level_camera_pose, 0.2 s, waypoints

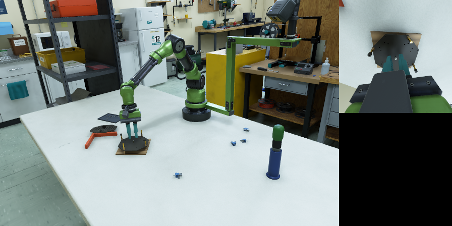R -208 532 1032, 2 100 -10, 99 0 15, 20. Camera 590, -2 38 92, 100 6 0
R448633508502600490599500515020

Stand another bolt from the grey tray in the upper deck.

R448633508499600507599500515020
